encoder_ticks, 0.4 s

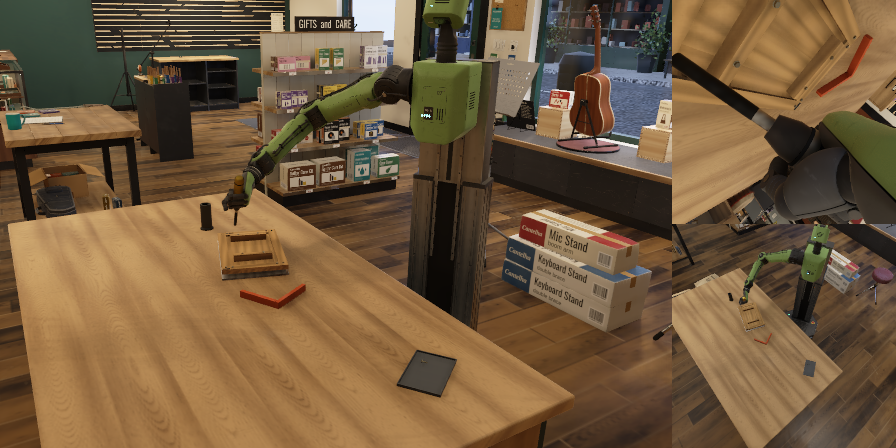R joints -24 67 83 11 -45, 488 -570 171, 85 -52 -11, 40 77 -50, 0, tips 35 65 102, 20 39 66, 5 38 66, -10 36 60. Torso joints 745. Base. Camera 1852 636 750, -82 -46 -34, -50 87 1
1772,2814,2987,2168,1532,0,35,65,102,20,39,66,5,38,66,-10,36,60,745,0,0,2048

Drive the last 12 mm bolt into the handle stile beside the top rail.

1753,2852,2979,2212,1573,0,35,65,102,20,47,58,5,46,61,-11,44,54,745,0,0,2048
